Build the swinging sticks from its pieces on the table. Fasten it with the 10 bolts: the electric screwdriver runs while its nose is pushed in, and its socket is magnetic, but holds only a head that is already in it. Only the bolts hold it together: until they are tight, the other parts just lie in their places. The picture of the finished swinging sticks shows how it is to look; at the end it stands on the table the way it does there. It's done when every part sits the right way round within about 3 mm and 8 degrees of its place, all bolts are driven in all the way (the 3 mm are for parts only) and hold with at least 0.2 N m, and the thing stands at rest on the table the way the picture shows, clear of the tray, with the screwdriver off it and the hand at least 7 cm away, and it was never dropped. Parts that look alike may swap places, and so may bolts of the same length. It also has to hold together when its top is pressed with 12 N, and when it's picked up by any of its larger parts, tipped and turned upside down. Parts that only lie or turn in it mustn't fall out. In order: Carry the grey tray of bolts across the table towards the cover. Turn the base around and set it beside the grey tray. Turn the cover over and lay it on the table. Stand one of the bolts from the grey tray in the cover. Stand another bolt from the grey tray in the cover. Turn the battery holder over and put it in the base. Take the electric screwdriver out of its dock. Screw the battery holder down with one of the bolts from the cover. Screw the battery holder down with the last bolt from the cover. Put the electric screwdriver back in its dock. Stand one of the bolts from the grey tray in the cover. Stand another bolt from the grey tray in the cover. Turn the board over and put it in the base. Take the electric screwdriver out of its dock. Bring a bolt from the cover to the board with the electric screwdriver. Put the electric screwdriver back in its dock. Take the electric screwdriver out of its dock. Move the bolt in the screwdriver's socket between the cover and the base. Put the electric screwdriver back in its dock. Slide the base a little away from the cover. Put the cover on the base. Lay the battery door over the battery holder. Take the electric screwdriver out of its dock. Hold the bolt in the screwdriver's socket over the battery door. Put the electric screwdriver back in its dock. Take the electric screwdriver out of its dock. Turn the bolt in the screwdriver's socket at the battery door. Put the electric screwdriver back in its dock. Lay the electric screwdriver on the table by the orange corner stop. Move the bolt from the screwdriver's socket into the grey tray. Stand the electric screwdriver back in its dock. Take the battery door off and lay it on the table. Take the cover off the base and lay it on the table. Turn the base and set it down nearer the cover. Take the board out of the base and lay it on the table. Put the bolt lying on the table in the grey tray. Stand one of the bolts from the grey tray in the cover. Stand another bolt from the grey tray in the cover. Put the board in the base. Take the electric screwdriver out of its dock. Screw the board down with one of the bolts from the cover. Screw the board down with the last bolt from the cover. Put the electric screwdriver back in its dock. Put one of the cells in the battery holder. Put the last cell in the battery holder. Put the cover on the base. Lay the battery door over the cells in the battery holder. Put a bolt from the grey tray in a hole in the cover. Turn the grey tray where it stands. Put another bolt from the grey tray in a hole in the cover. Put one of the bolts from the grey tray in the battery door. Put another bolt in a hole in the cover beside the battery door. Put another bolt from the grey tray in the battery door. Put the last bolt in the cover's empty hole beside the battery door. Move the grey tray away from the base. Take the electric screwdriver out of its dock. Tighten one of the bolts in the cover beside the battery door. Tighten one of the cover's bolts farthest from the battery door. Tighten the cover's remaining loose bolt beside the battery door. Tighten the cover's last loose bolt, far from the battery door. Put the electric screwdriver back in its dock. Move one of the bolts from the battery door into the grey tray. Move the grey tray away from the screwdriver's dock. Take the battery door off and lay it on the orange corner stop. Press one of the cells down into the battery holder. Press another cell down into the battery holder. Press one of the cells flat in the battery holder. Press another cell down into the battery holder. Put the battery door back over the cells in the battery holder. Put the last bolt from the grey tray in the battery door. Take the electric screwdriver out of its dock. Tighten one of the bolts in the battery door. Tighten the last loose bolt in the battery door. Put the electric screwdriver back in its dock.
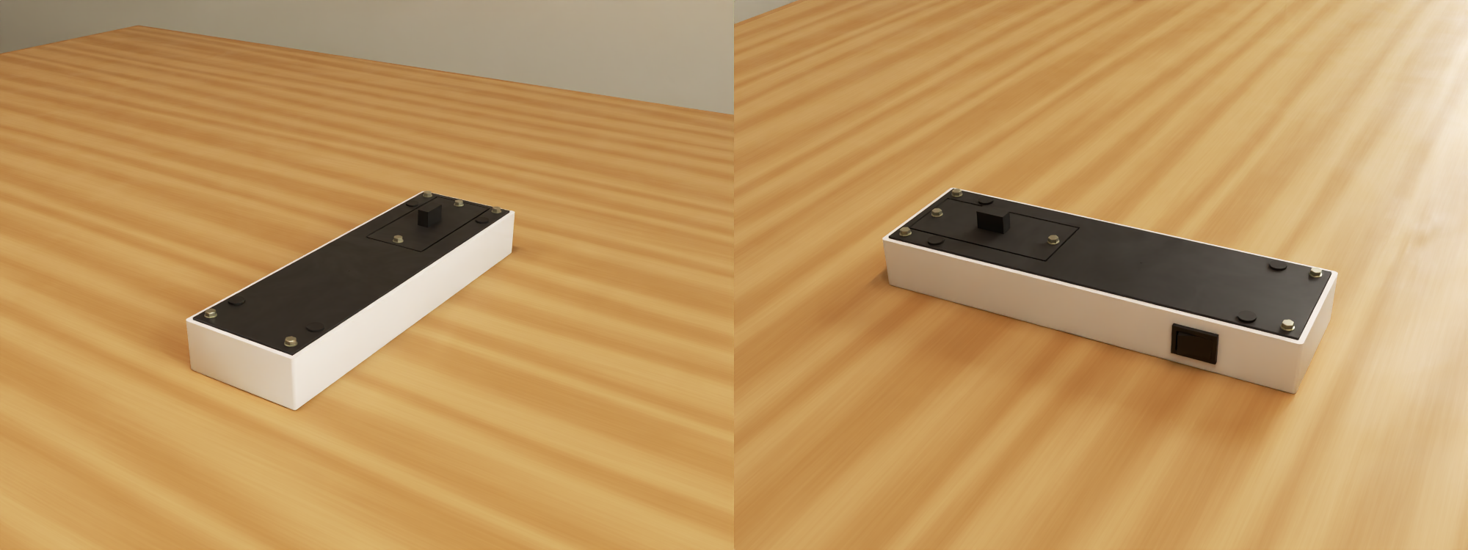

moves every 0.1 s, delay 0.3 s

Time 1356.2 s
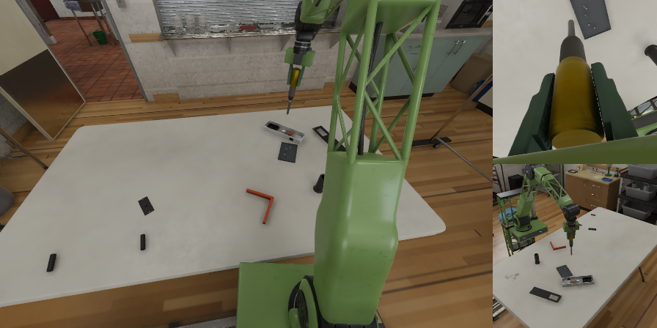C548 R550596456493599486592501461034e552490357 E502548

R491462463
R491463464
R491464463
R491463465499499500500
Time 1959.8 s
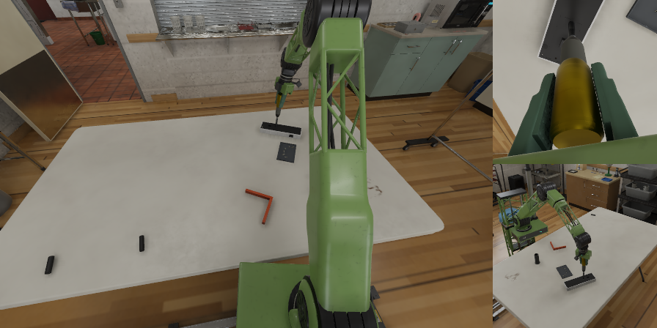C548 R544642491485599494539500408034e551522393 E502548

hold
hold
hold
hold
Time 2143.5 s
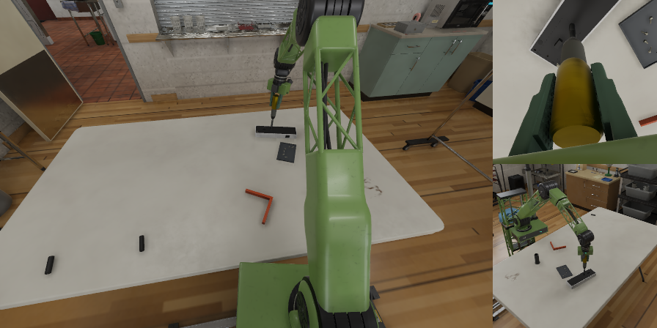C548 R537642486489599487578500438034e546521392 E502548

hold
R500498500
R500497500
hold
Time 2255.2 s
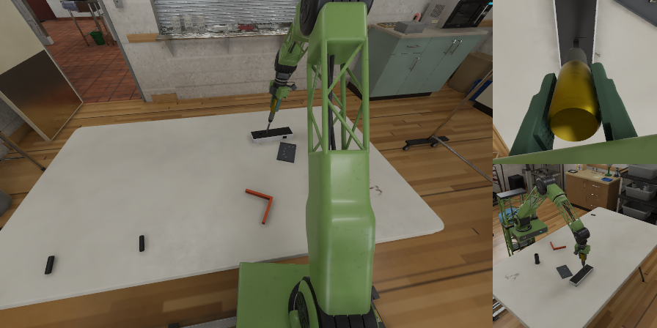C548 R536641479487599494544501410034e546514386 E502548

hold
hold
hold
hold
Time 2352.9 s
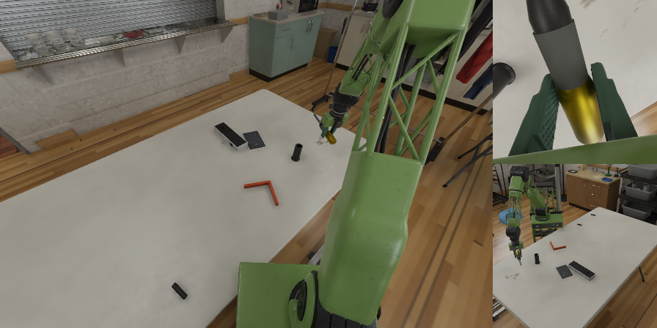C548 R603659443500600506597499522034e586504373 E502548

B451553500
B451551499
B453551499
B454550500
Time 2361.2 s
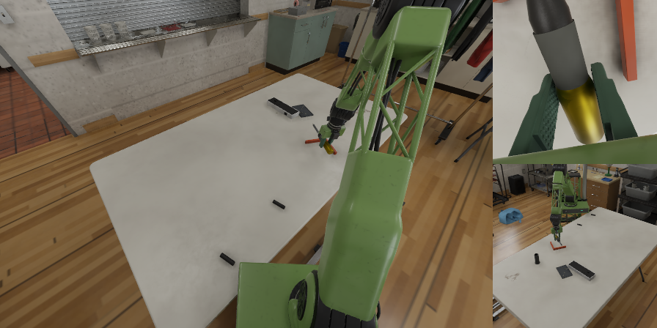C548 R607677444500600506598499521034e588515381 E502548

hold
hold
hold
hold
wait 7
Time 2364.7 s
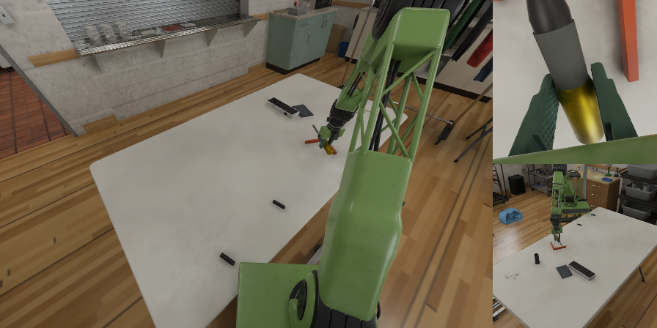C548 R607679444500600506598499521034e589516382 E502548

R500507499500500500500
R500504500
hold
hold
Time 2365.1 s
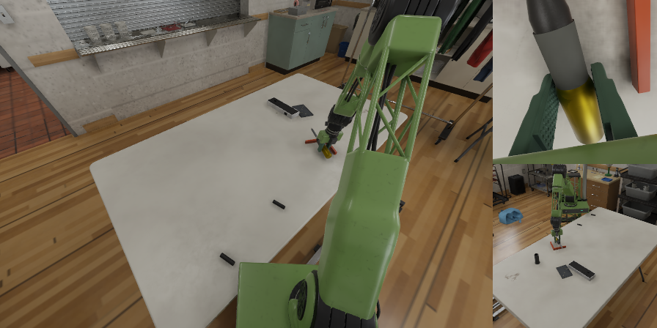C548 R607685444500600506598499522034e590520385 E502548

R500499500
hold
hold
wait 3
R500500500
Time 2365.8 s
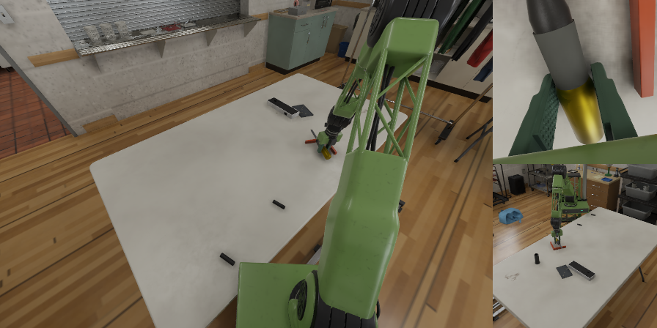C548 R607686444500600506598499522034e590521386 E502548

hold
hold
hold
hold
hold
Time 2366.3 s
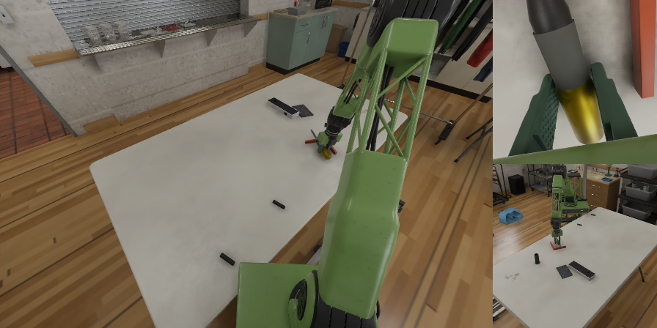C548 R607687444500600506598499522034e590521386 E502548

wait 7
R500500500
hold
R500500500
hold
hold
hold
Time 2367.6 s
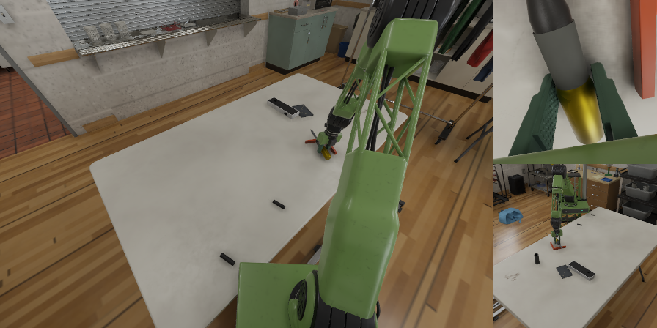C548 R607687444500600506598499522034e590522386 E502548

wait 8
R500500500
hold
hold
hold
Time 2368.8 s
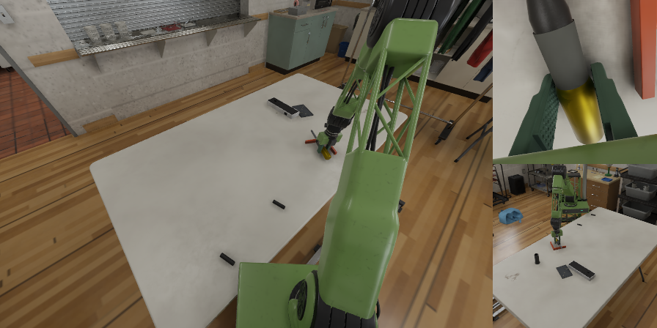C548 R607687444500600506598499522034e590522386 E502548

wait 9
R500500500
hold
hold
hold
hold
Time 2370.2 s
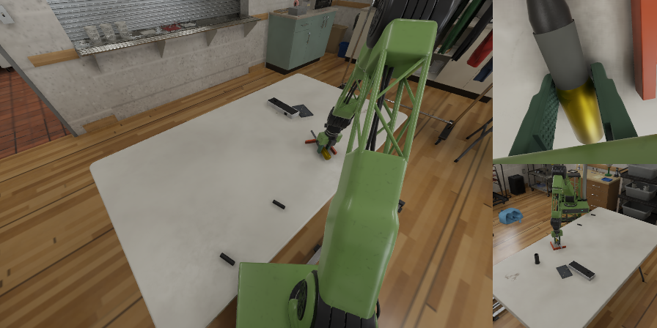C548 R607688444500600506598499522034e590522387 E502548

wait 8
R500500500
R500501500
hold
hold
hold
hold
hold
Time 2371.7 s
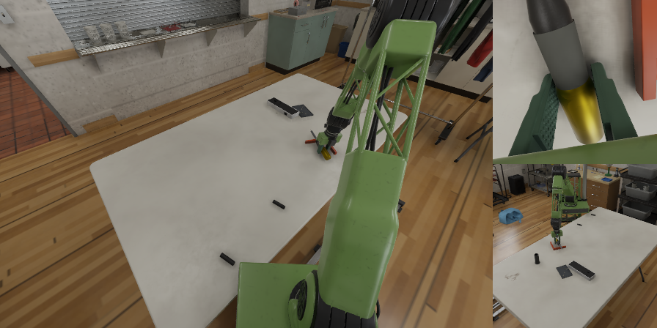C548 R607688444500600506598499522034e590522387 E502548

hold
hold
hold
hold
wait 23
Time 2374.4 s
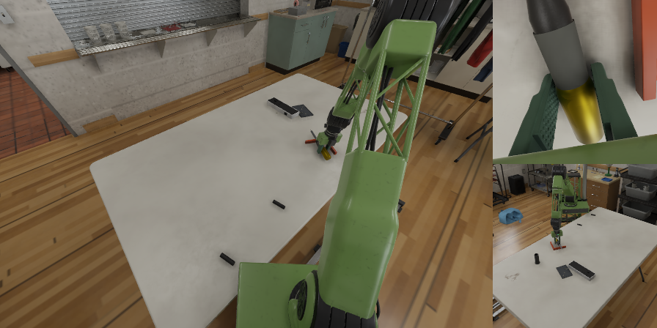C548 R607688444500600506598499522034e590522387 E502548

hold
hold
hold
hold
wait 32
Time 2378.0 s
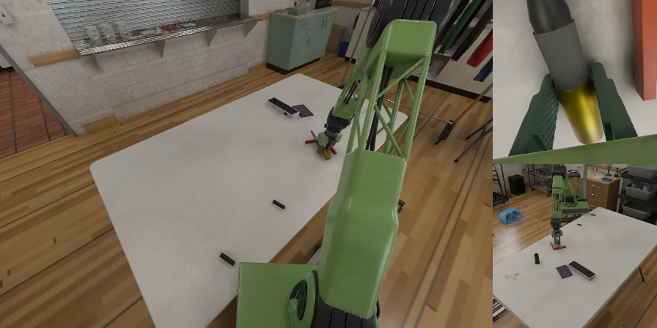C548 R607688444500600506598499522034e590522387 E502548

R500500500501500500514
R500501500500500500508
hold
hold
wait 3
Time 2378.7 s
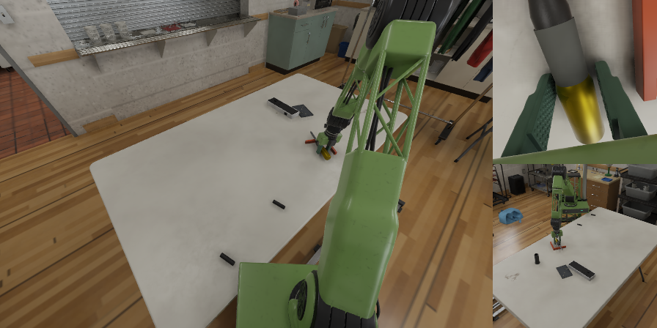C548 R607688444500600505597499522043e590523387 E502548

hold
hold
hold
hold
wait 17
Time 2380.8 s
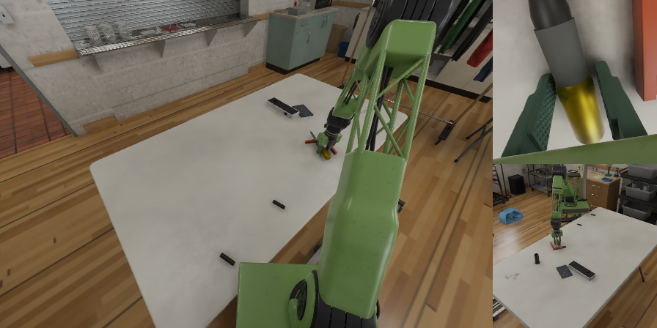C548 R607688444500600506598499522042e590522387 E502548

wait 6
R499494500
R498484500
R498475502
R498470506
R496475517500500500505
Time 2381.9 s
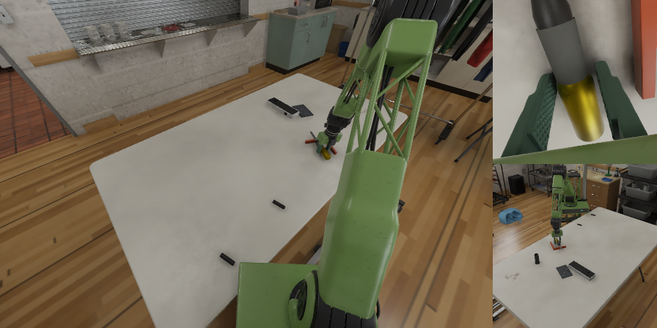C548 R606686444500600506598499522042e590522386 E502548

R494488534499500500500
R492498545498500500506
R490500546498500500500
R489500546498500499505
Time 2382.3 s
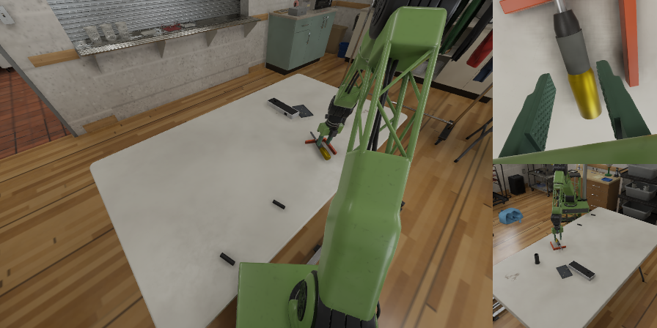C548 R605675450500600506597499522047e587516382 E502548

R490503547498500499500
R490503544499500500505
R492502539499500500500
R493500531
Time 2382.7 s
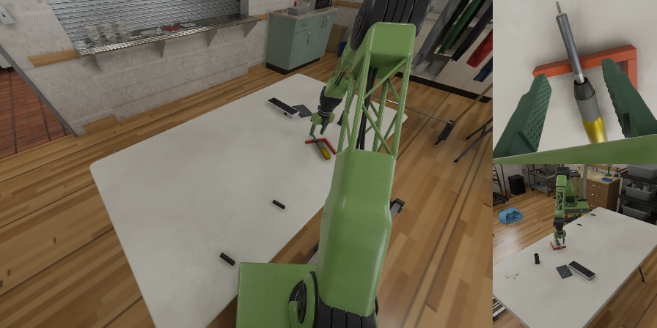C548 R600675470500600502597499522056e582524391 E502548

R495501522
R498499512500500500500
R499500506
hold
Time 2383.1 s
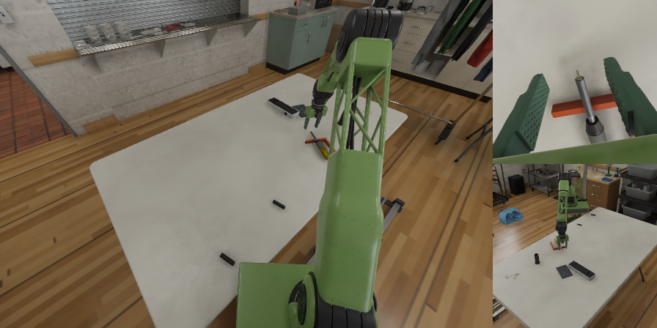C548 R597675486500600500597500523060e579535400 E502548

hold
hold
hold
hold
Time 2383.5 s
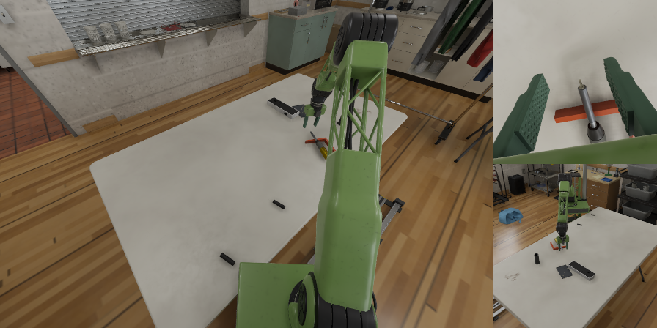C548 R596675488500600499597500523060e578537401 E502548

hold
hold
hold
hold
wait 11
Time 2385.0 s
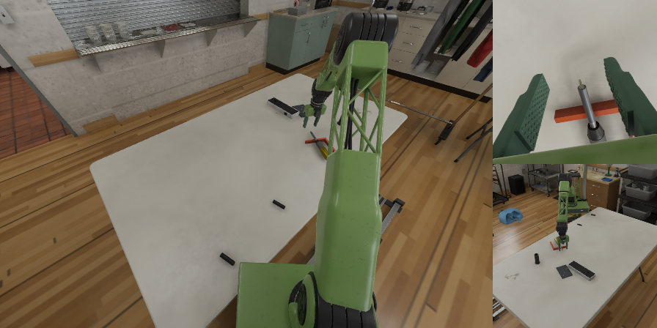C548 R596675488500600500597500523060e578537401 E502548

hold
hold
hold
hold
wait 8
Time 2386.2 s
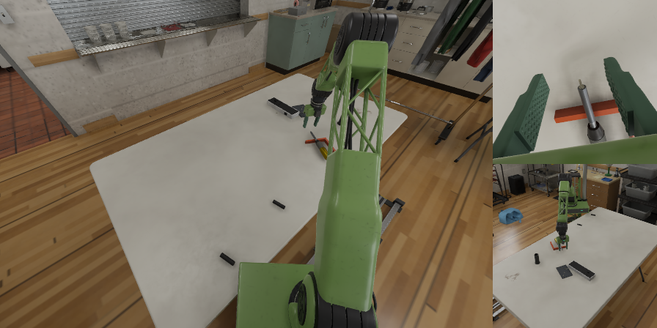C548 R596675488500600500597500523060e578537401 E502548

hold
hold
hold
hold
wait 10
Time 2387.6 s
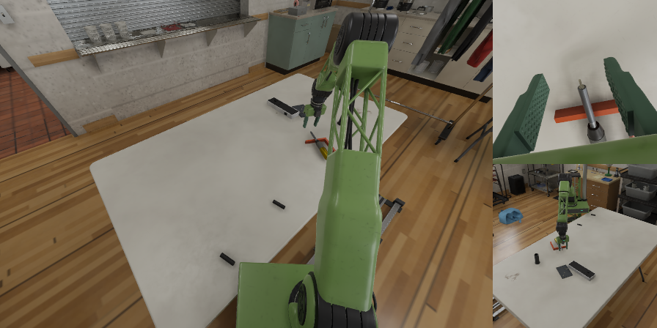C548 R596675488500600500597500523060e578537401 E502548

hold
hold
hold
hold
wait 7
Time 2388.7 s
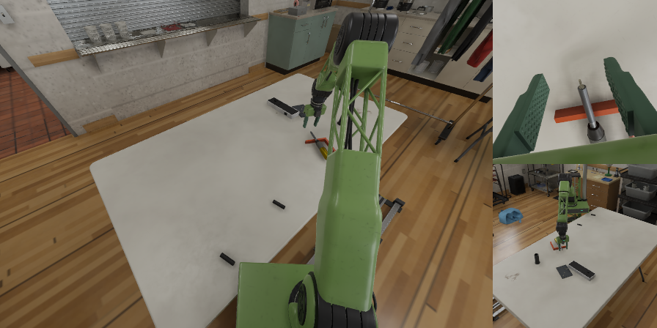C548 R596675488500600500597500523060e578537401 E502548

R500500500500497500500
R501498501499491501500
R502497500499484501500
R503497499498479502500
R503497499498476503500
R504497499499475503500
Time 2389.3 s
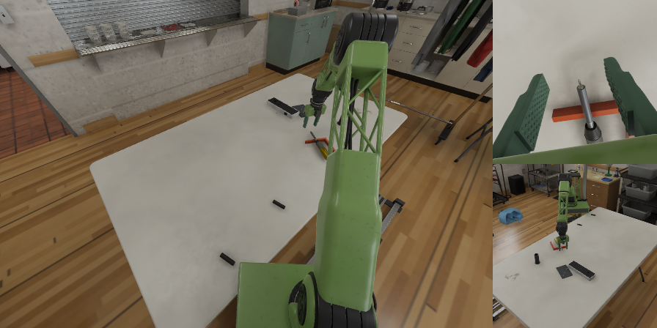C548 R596675488500600499596500529060e579537401 E502548

R503496499499474503500
R502496500499473503500
R503497500499474503500
R504496499499474504500
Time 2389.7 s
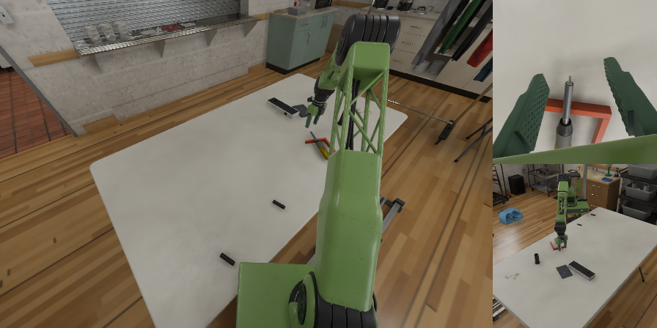C548 R598674488497600497579504561060e581538401 E502548

R504497499499474504500
R503498499499474504500
R503497500500474505500
R504496500500474505500
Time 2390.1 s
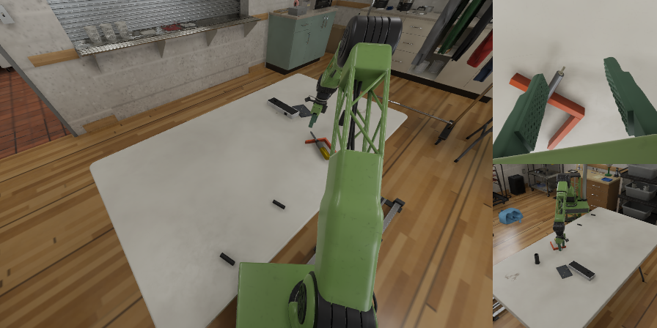C548 R599671488494600494548508587060e582539402 E502548

R504496499500475505500
R503497499501475505500
R503497499501474505500
R503496500501474506500
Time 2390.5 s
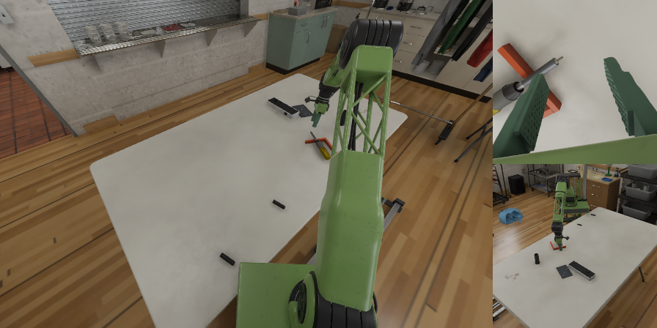C548 R601670487491599490509510599060e584540402 E502548

R503497500501474506500
R503497500501475506500
R503496500501476506500
R503497499501478506500
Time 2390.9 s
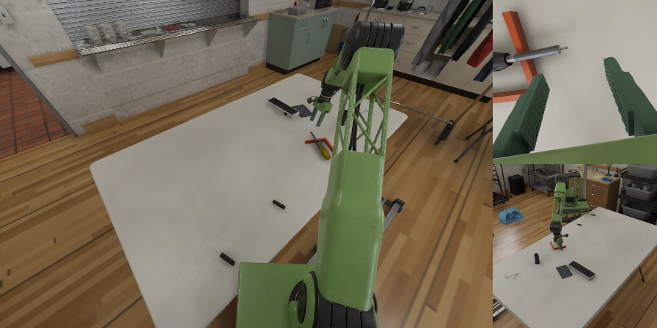C548 R603669487487598488469508595060e586542403 E502548

R503498499502482505500
R502499500501487504500
R501498500500493502500
R501500500500497501500
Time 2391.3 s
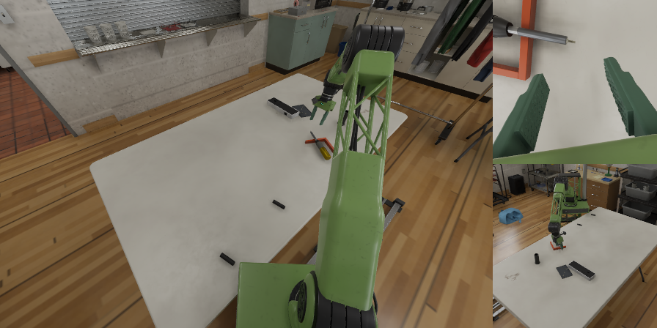C548 R604667487484597484436502576060e588544404 E502548

hold
hold
hold
hold
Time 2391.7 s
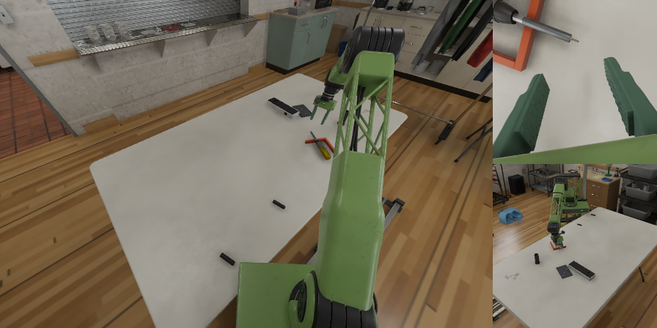C548 R605666487483597483426498567060e589545404 E502548

hold
hold
hold
hold
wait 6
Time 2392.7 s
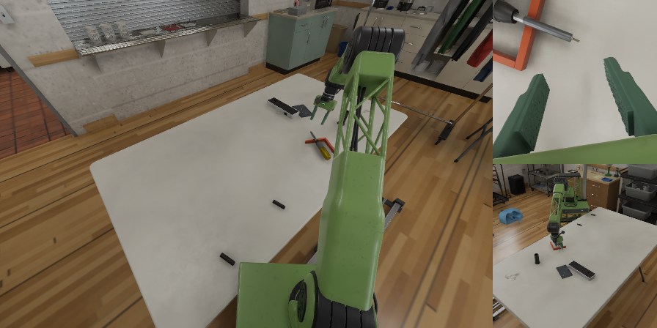C548 R605667487482597483426498567060e589545404 E502548

hold
hold
hold
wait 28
R499501500500502499500
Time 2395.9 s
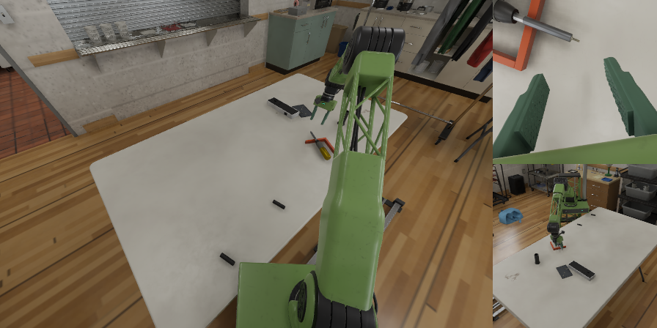C548 R605667487482597483426498567060e589545404 E502548

R499501500500507498500
R499502499499513496496
R499504498498519495500
R497505499498523494500
R497504498499525494500
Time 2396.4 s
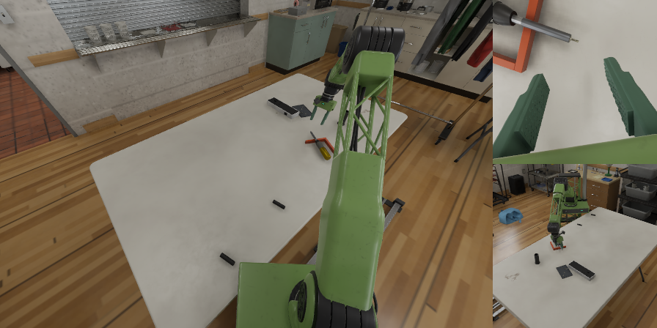C548 R604667487483597484429499571060e589544404 E502548

R496503497499526494494
R497503498499526494500
R497504498499525494500
R498504498499525494500
